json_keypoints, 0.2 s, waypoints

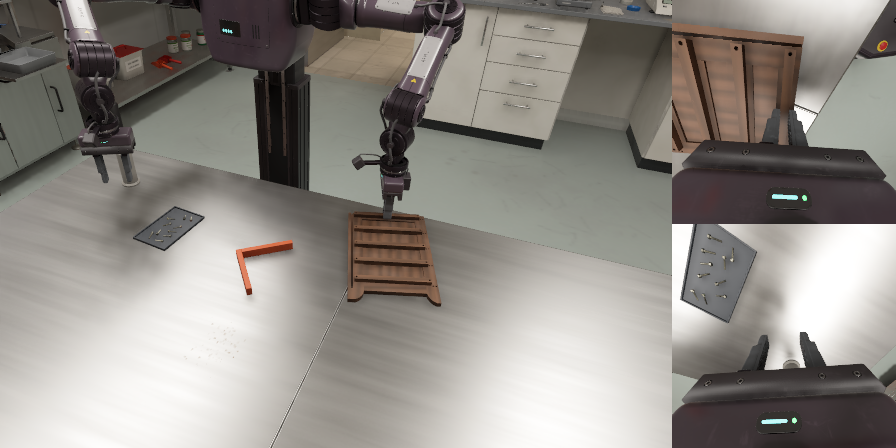R 546 -140 862, -1 -1 -100, 50 -87 0, 44. L 327 494 787, 1 0 -100, -95 -31 -1, 11. Base. Camera 1313 673 1490, -76 -24 -60, -33 94 4
{"right": {"points": [547.1, -139.2, 982.4, 530.2, -112.4, 862.3, 562.3, -168.0, 862.5]}, "left": {"points": [325.9, 494.4, 907.3, 312.2, 489.6, 787.2, 341.8, 499.2, 787.5]}, "base": [0.0, 0.0, 0.000]}

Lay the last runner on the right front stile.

{"right": {"points": [547.4, -138.9, 982.2, 530.5, -112.2, 862.1, 562.6, -167.8, 862.3]}, "left": {"points": [325.7, 497.1, 905.3, 317.6, 494.0, 785.2, 336.6, 500.3, 785.5]}, "base": [0.1, 0.2, 0.000]}
